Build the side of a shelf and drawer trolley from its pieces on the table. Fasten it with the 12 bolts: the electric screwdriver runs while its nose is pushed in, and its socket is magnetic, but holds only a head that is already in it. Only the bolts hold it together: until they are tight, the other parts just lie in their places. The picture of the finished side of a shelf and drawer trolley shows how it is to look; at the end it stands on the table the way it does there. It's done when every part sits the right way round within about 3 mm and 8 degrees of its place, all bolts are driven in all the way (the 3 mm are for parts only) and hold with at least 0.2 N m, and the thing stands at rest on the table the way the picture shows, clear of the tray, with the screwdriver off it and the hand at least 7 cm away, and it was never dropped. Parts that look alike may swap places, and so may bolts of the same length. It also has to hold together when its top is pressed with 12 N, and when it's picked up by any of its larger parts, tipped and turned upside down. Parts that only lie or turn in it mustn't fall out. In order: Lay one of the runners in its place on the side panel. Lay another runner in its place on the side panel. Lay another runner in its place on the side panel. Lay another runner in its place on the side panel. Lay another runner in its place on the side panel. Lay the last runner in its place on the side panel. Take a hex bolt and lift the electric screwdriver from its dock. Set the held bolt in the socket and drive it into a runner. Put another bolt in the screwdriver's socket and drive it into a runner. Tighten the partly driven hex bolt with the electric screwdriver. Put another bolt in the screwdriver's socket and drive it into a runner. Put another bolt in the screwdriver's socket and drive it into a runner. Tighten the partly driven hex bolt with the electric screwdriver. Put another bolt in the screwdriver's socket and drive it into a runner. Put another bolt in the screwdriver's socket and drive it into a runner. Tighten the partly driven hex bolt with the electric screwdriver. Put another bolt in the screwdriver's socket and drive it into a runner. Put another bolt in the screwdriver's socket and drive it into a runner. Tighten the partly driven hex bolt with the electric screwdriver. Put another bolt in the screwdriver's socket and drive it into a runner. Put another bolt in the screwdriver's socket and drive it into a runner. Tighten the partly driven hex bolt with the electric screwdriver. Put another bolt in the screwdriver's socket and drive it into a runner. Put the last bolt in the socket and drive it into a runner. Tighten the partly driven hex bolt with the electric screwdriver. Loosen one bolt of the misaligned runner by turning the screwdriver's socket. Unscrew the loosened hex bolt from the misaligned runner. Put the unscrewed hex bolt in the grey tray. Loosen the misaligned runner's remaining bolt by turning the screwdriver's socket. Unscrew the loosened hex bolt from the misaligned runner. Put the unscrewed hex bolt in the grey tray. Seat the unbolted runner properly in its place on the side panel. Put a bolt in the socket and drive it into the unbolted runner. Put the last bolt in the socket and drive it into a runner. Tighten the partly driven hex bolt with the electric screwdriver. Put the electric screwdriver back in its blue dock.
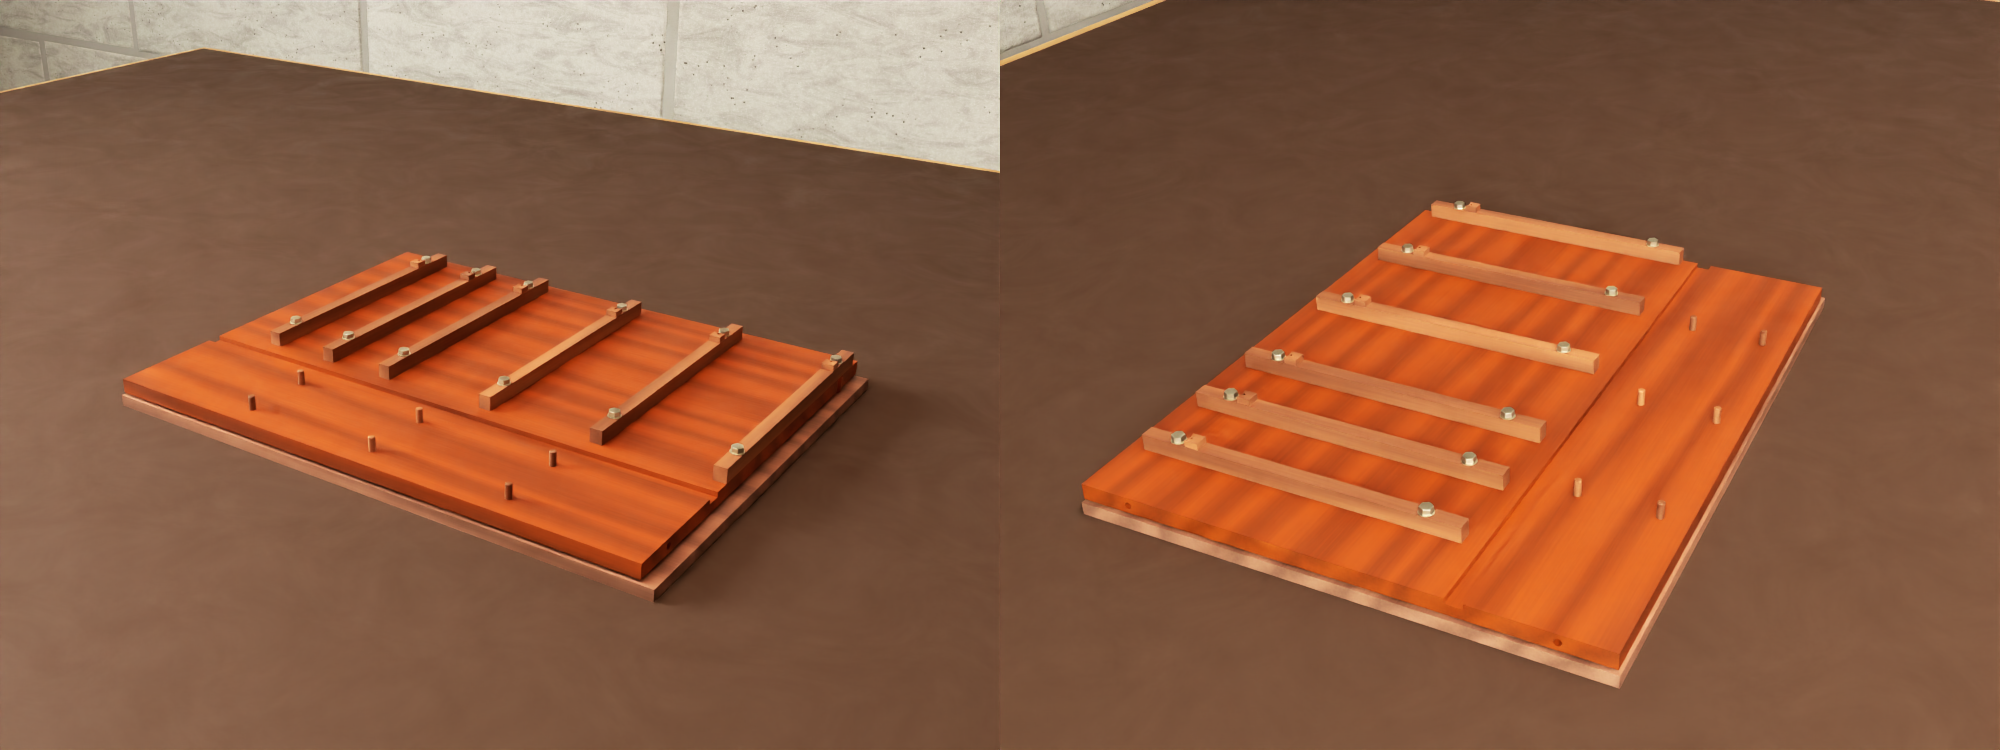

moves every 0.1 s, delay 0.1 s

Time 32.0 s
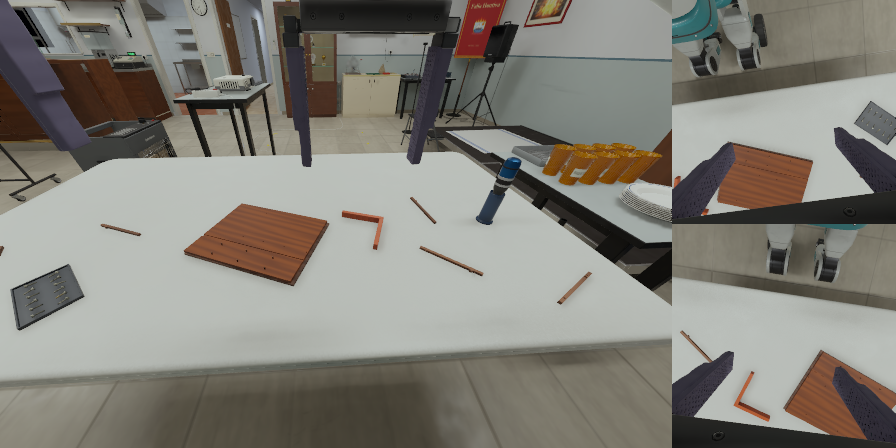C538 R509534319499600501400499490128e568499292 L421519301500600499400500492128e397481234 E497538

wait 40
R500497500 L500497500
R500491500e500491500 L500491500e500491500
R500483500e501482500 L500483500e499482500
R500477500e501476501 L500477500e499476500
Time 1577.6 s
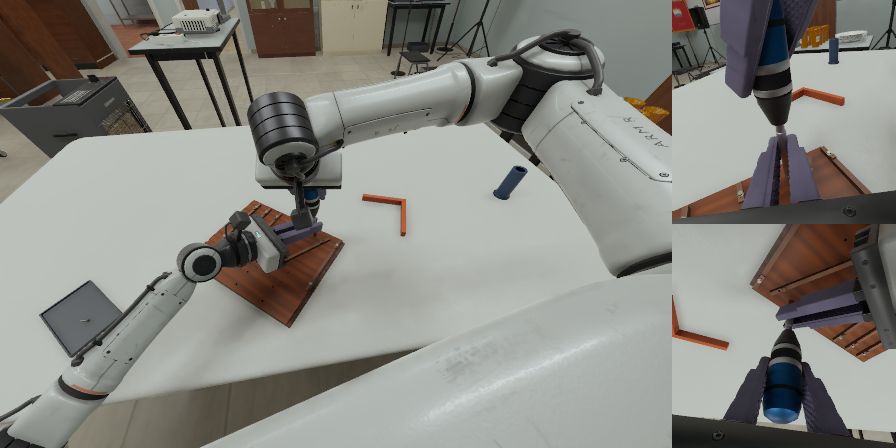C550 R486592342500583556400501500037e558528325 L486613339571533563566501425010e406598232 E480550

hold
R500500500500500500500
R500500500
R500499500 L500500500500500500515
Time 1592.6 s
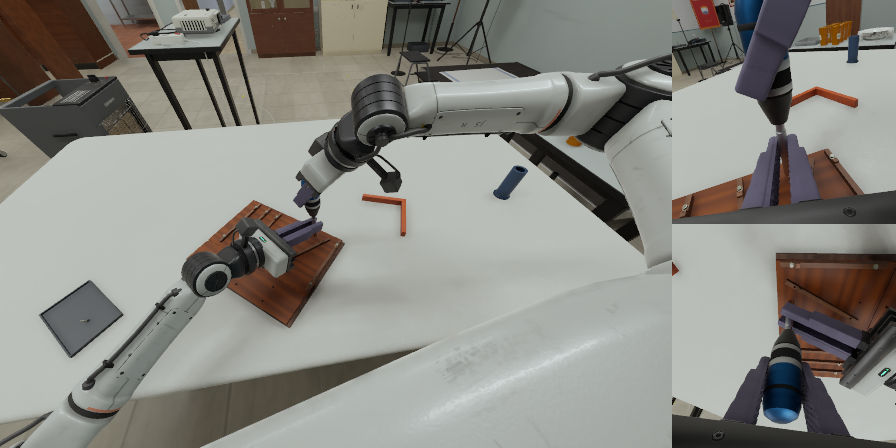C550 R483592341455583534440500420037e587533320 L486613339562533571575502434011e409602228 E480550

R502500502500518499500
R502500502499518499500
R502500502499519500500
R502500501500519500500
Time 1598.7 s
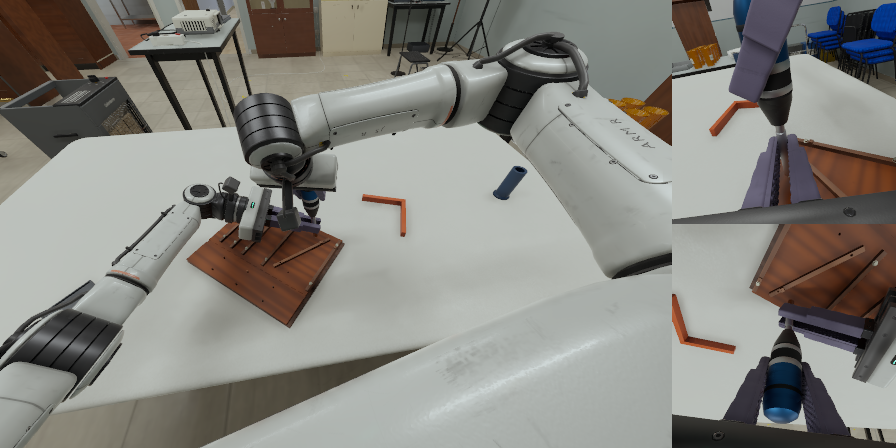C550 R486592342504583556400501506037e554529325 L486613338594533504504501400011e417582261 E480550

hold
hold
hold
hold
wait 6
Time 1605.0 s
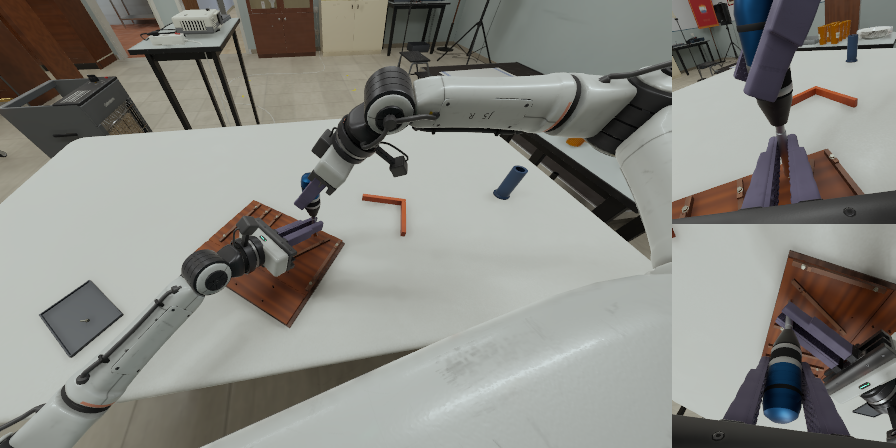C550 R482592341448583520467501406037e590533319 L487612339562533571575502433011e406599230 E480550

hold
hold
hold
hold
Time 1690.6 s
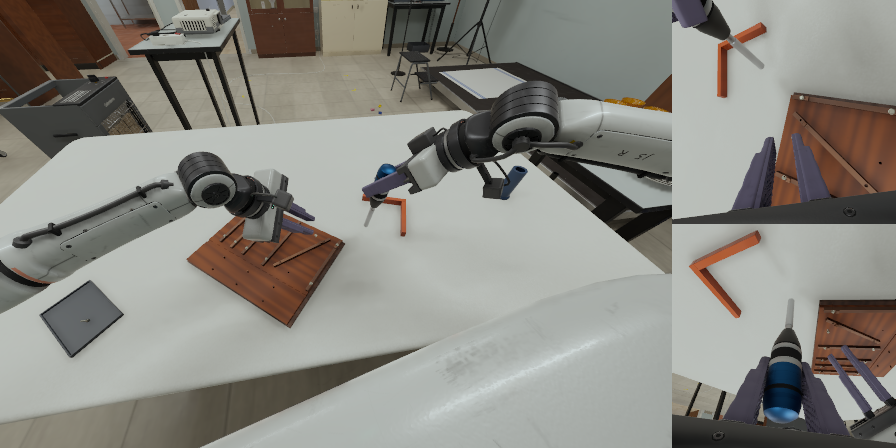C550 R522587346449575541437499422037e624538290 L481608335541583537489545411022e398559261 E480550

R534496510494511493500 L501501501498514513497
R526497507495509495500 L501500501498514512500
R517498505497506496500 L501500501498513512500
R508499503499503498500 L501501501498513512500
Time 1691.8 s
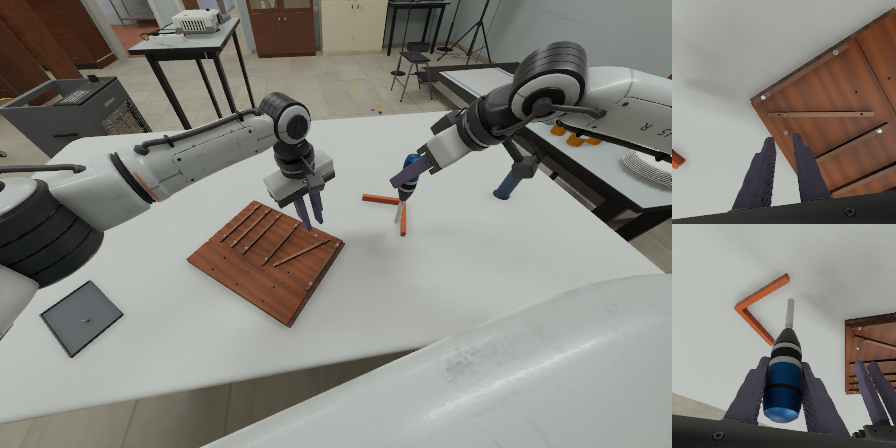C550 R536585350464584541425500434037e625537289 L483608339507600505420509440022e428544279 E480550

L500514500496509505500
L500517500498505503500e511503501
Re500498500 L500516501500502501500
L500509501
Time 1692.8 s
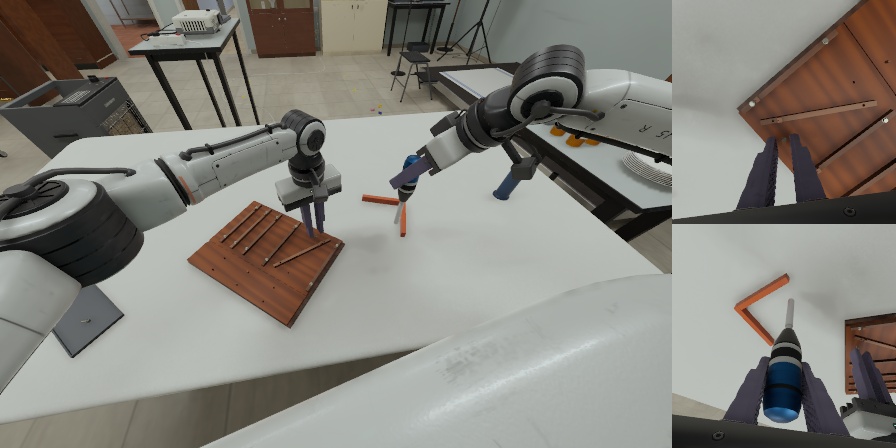C550 R536586350464584541425500434037e625537289 L484617339501600499414501450017e437546280 E480550

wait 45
L500500500500500500497
L500502500
L500506500500500501505
L500509500
L501509500500501500500
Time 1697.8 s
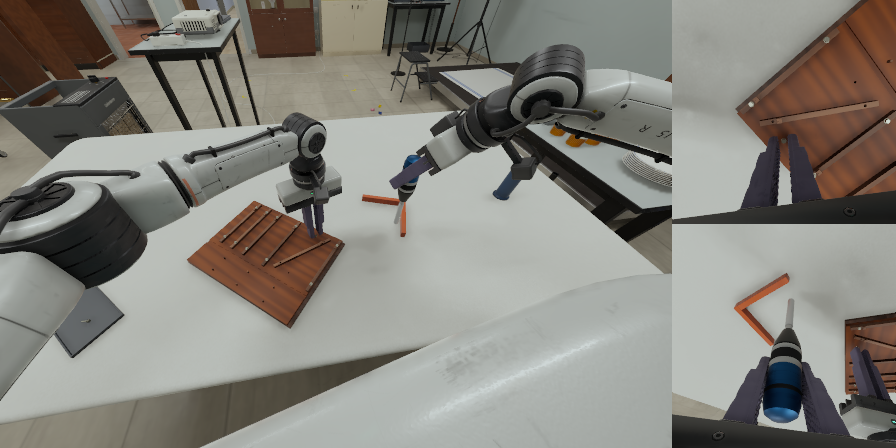C550 R536586350464584541425500434037e625537289 L484619339500600499414500450012e438546280 E480550

L501506500
hold
hold
L499500500500500500488
hold
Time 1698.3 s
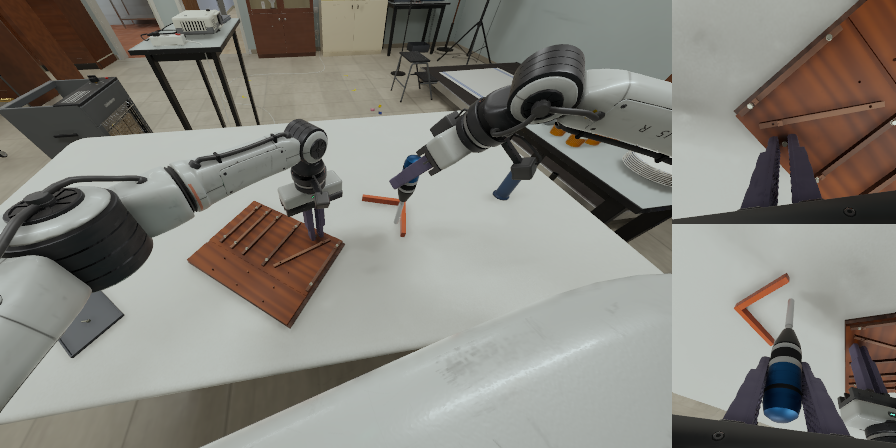C550 R536586350464584541425500434037e625537289 L484621339501600499413500450012e438548280 E480550

L500500500
hold
hold
hold
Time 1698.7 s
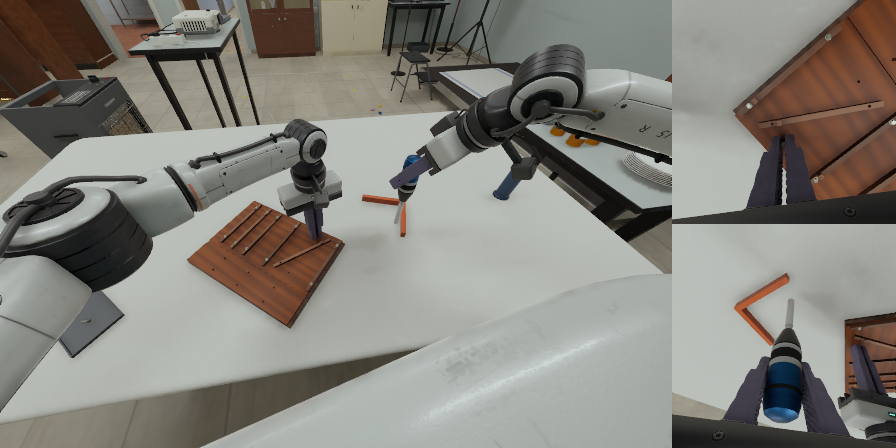C550 R536586350464584541425500434037e625537289 L484621339500600499413500450005e438548280 E480550

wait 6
L501500500500498500500
L501500500500489500500
L501500500500480500500
L501500500501476499500
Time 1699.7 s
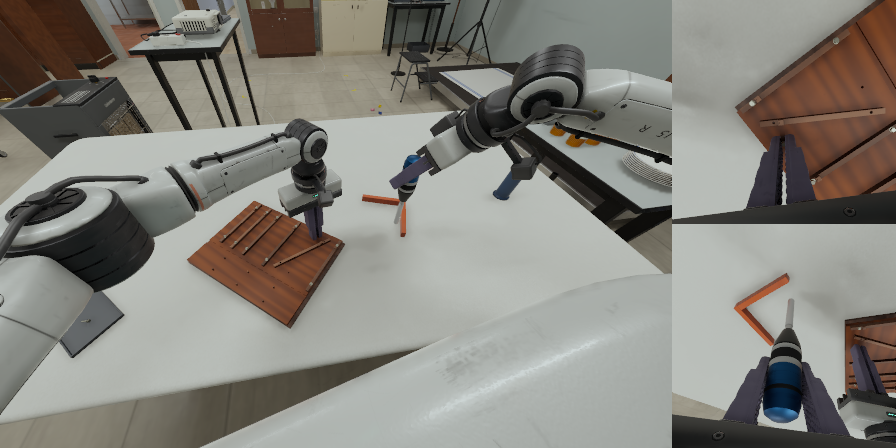C550 R536586350464584541425500434037e625537289 L484621339500600499419499441005e439548280 E480550

L501500500501475499500
L501500500500475500500
L501500500500476500500
L501500500500476500500
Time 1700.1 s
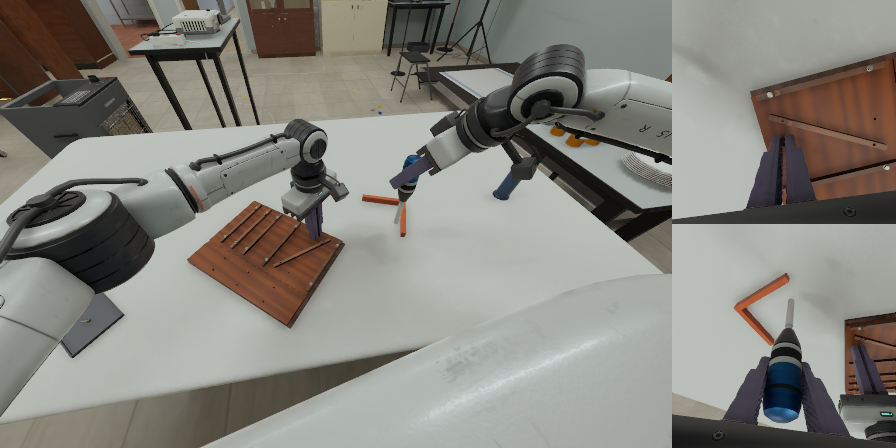C550 R536586350464584541425500434037e625537289 L484621339500600499447500415005e438549280 E480550

L501500500500476500500
L500500500501476500500
L500500500501476499500
L500500500500476499500e498499500
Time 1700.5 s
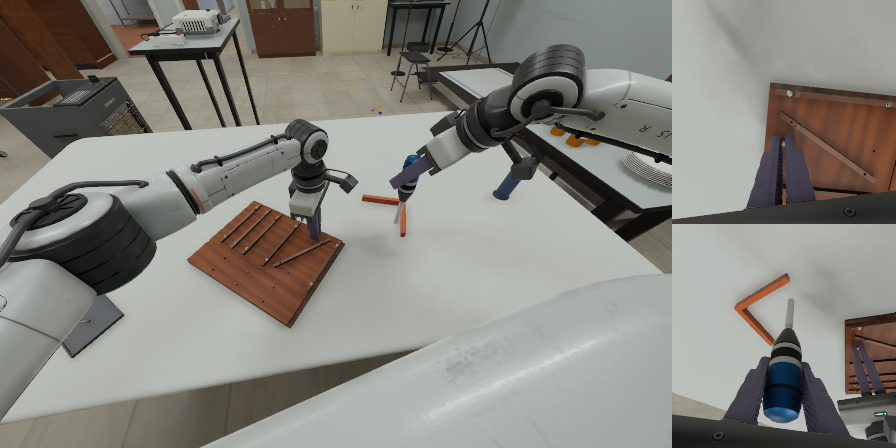C550 R536586350464584541425500434037e625537289 L484621338500600500481500402005e438550280 E480550

L500500500500476500500
L501500500500476500500
L501500500500476500500
L501501500500476500500
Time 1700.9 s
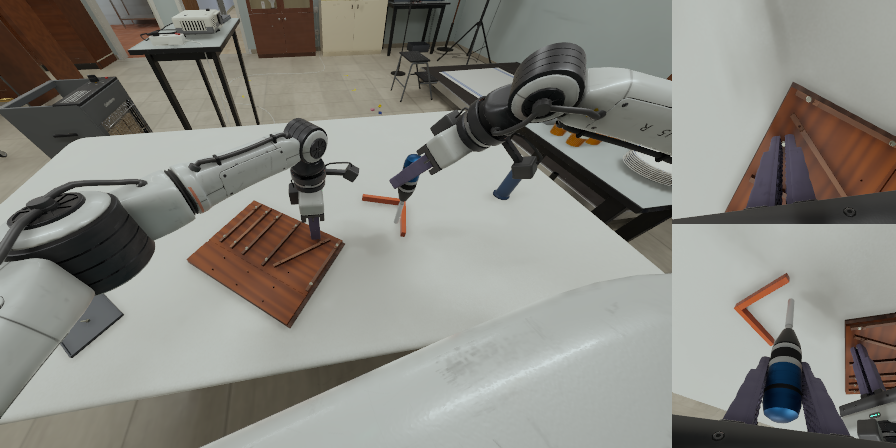C550 R536586350464584541425500434037e625537289 L484620338501600500518500402005e438549280 E480550

L501501500501479500500
L500501500501488500500
L500501500500496499500
hold
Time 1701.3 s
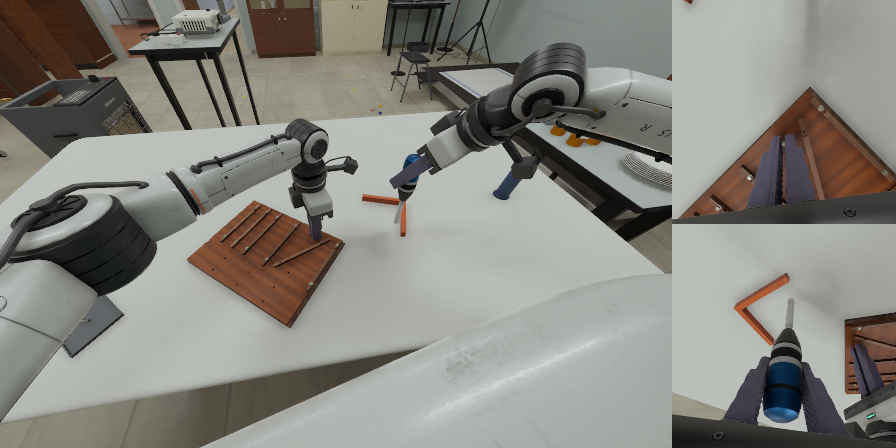C550 R536586350464584541425500434037e625537289 L484620337500600501542501409005e438550280 E480550

hold
L501501500500501500514
L501501500500501500509
hold
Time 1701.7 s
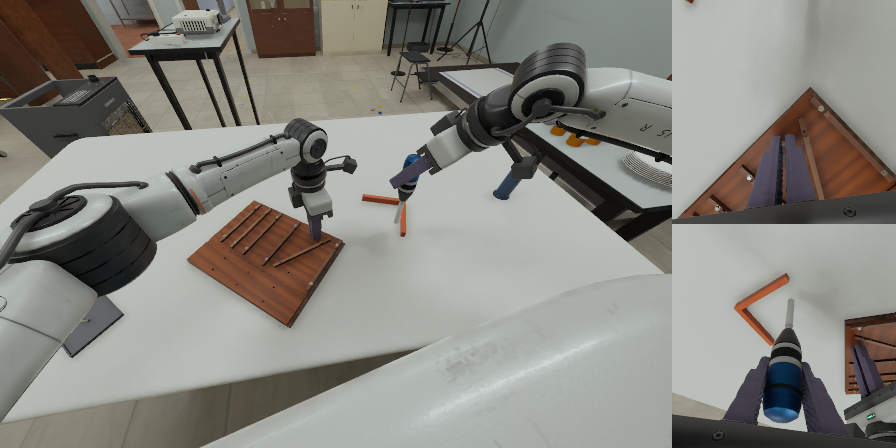C550 R536586350464584541425500434037e625537289 L484620337500600501542500409005e438550280 E480550

hold
L500501499
hold
hold
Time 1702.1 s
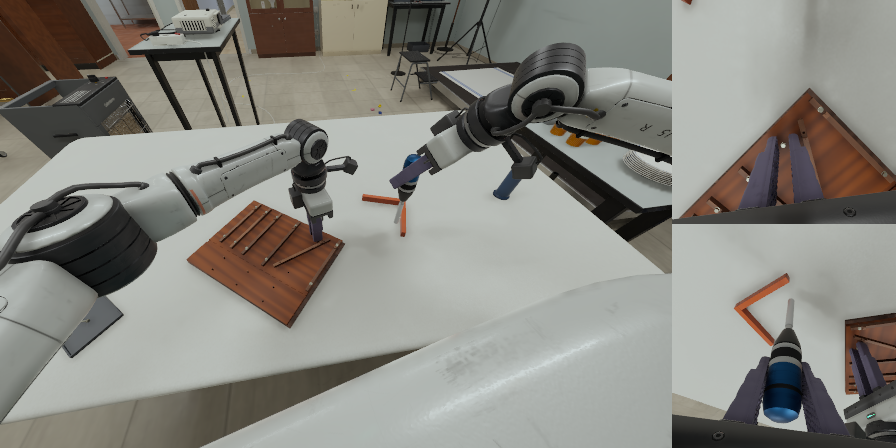C550 R536586350464584541425500434037e625537289 L485621337500600501542500409014e438550280 E480550

L500500500
L500501500
hold
hold
hold
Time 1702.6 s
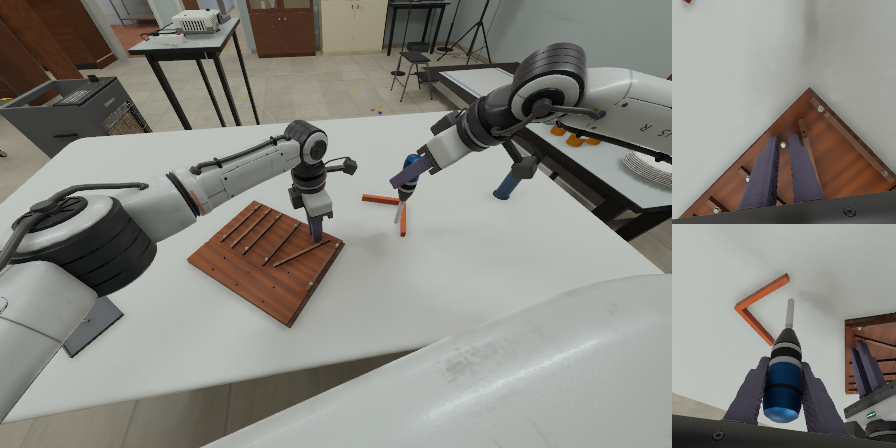C550 R536586350464584541425500434037e625537289 L484621337500600501542500409014e438550280 E480550

hold
L500500500500502500500
L500500500500519500500e500496501
L500500500500540500500
L500500500500551500500
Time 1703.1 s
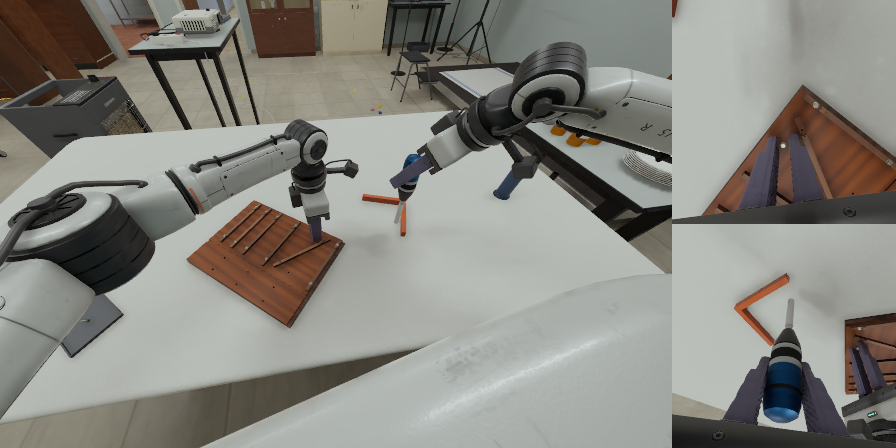C550 R536585350464584541425500434037e625537289 L484621337500600501522501402014e438549280 E480550

L500500500500554500500
L500500500500554500500e500497500
L500500500500554500500
L500500500500554500500
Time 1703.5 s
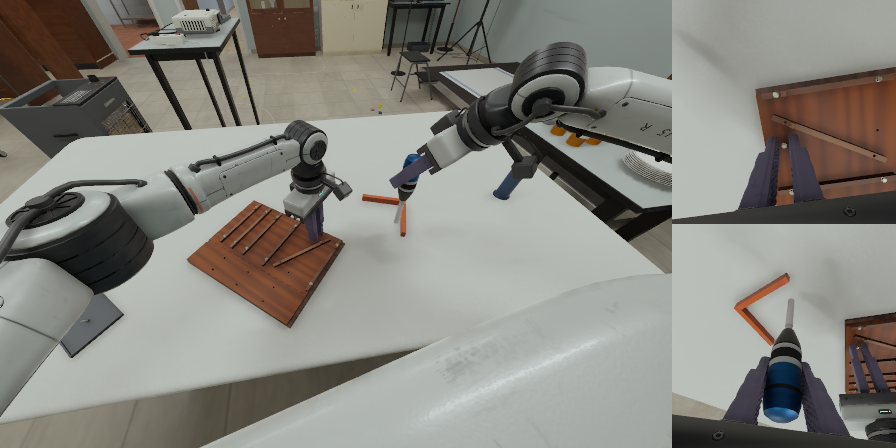C550 R536586350464584541425500434037e625537289 L484621338501600500443500418014e438549280 E480550

L500500500500554500500
L500500500500554500500e501497501
L500500499500554500500
L500499500500554500500
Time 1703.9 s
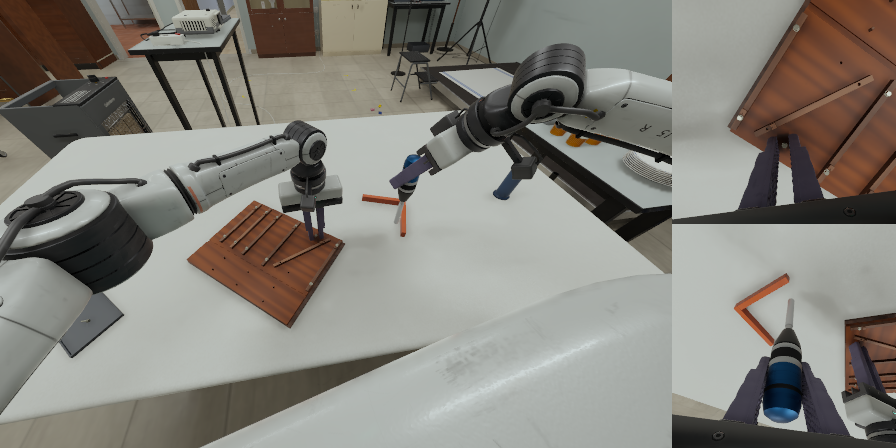C550 R536586350464584541425500434037e625537289 L484621340501600499401501487014e438549280 E480550

L500500500500554500500
L500500500500554501500e502497501
Re500498500 L500500500500553501500
L500499500500553500500
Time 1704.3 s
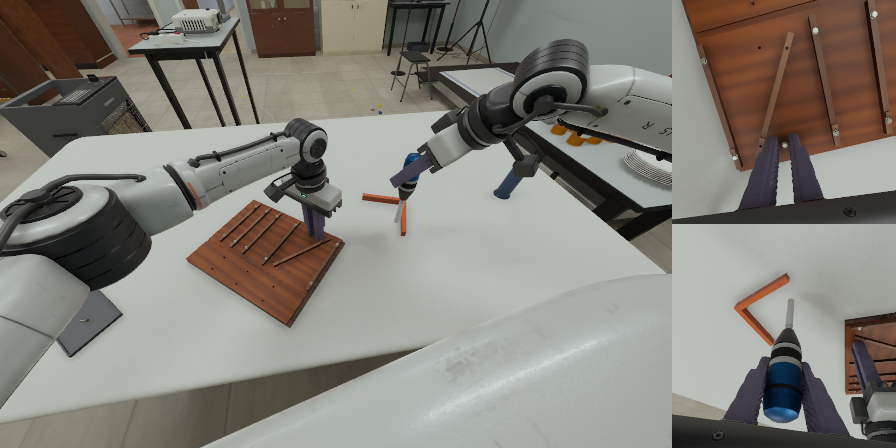C550 R536585350464584541425500434037e625537289 L486620340499600499423500564014e438547280 E480550

L499499500500554500500
L499501500500554500500
L500500500500554500500
L499500500500554500500
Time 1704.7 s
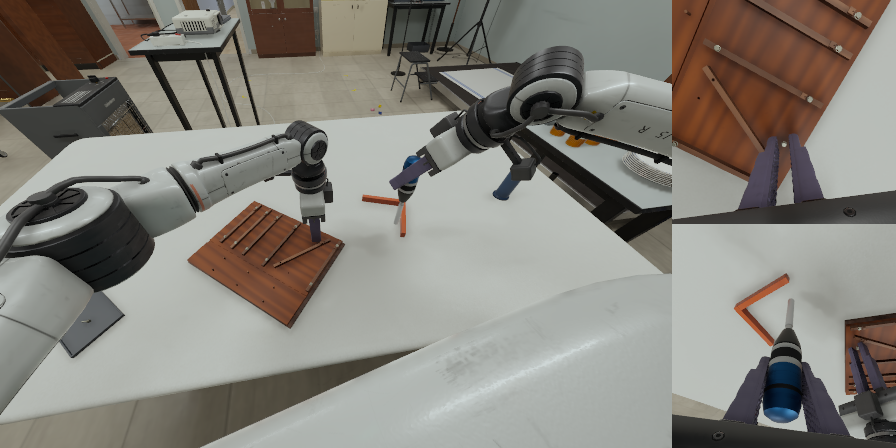C550 R536586350464584541425500434037e625537289 L486621339499600499495501600014e439548280 E480550

L499500500500554500500
L500500500500554500500e499497501
Re500500500 L500500500500554500500
L500499500500553500500
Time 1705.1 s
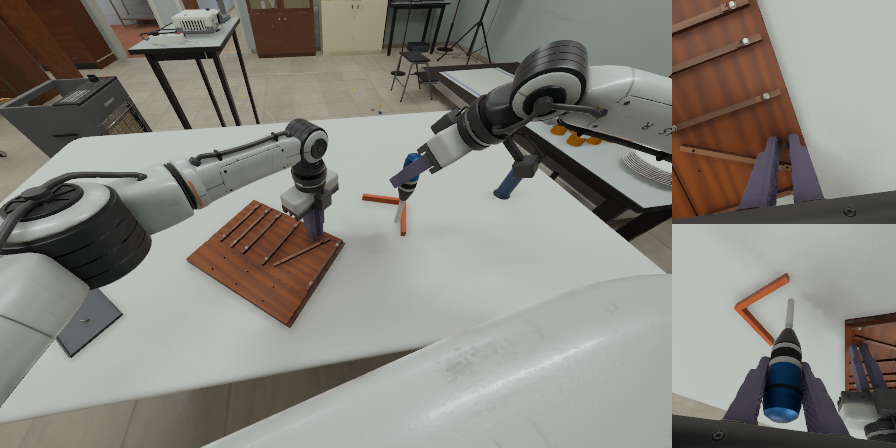C550 R536585350464584541425500434037e625536289 L487620338499600500571501571014e439546281 E480550

L500499500500553500500
L500501500500554500500
L500500500500553500500
L500500499500535500500
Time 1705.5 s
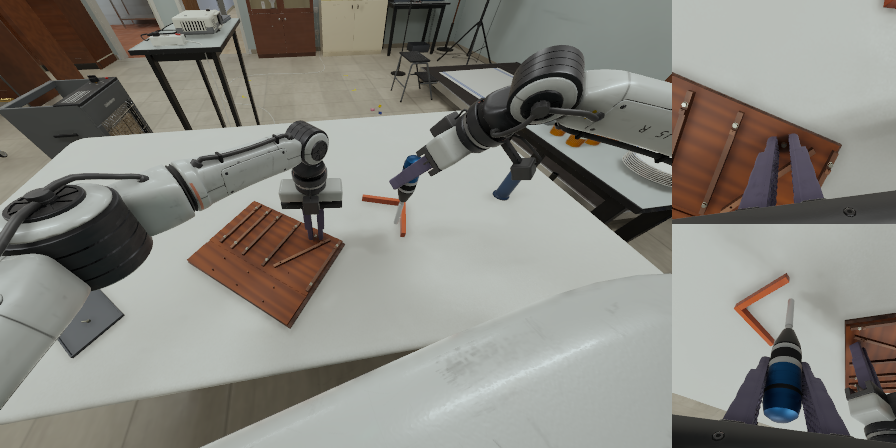C550 R536586350464584541425500434037e625537289 L486621337499600501600501496014e439547280 E480550

L500500500500513500500
hold
L500500500500500500486
hold
hold
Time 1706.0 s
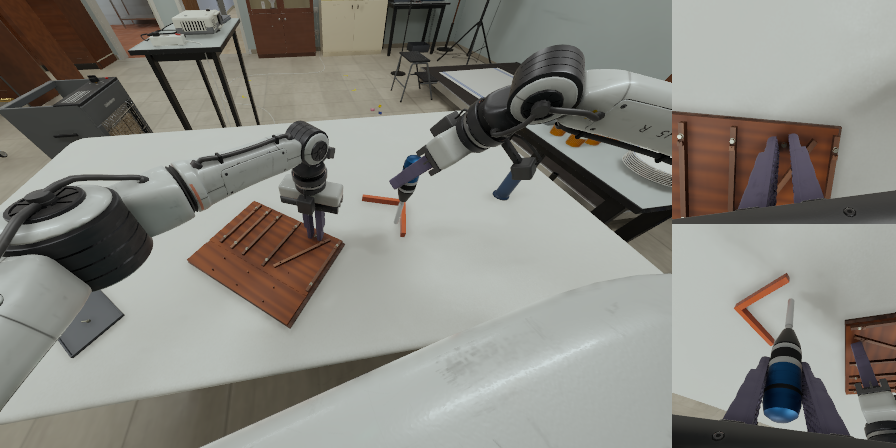C550 R536586350464584541425500434037e625537289 L486621337499600501597501475014e439548280 E480550

hold
hold
hold
L500500500500499499500
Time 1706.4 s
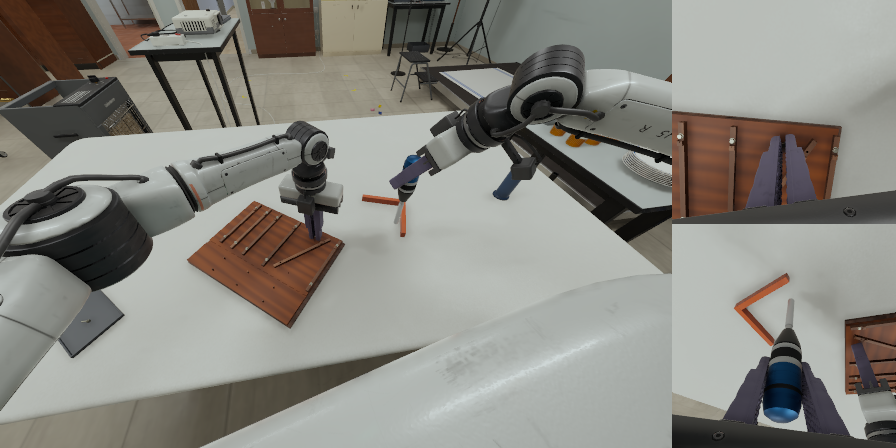C550 R536586350464584541425500434037e625537289 L486621337499600501597501475006e439548280 E480550

L500500499500481499500
L500500499500459500500e500499500
L500500499500449500500
L500500499500447500500
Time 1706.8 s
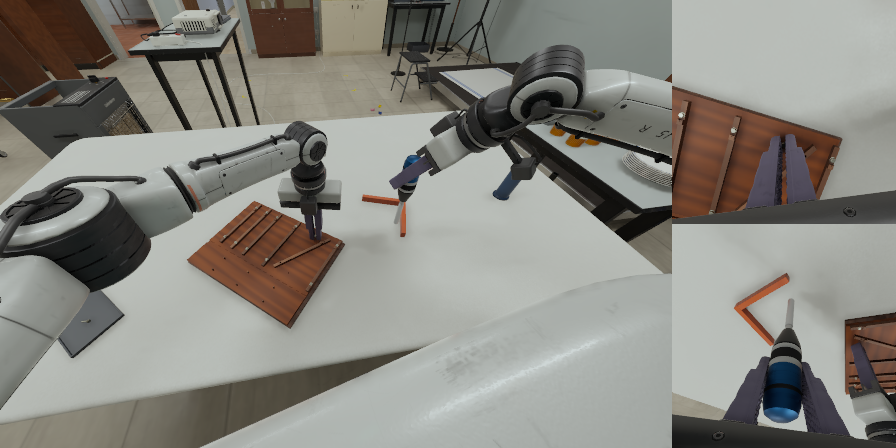C550 R536586350464584541425500434037e625537289 L486622337500600501600500506006e438548280 E480550

L500500499499446500500e502500501
L500500499499446500500
L500500499500446500500
L500500499500446500500
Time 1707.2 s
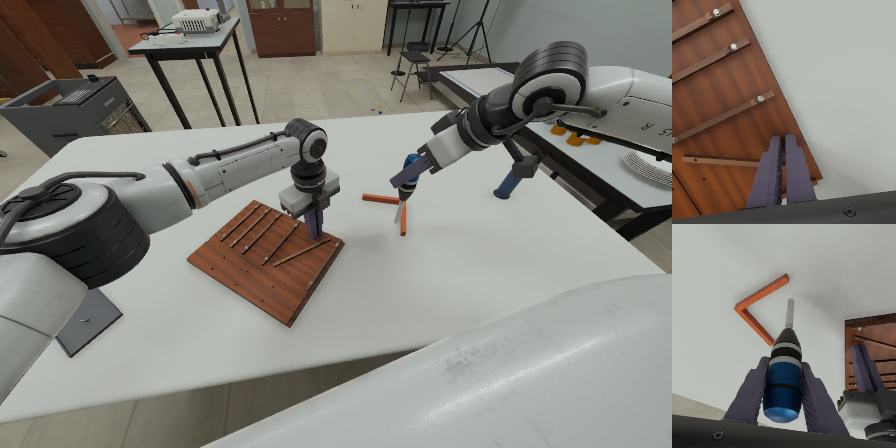C550 R536585350464584541425500434037e625537289 L487620338499600500564501577006e438547280 E480550

L500500499499447500500e502499500
L500500499499447500500
L501500499500446500500
L501499499500446500500e500500500
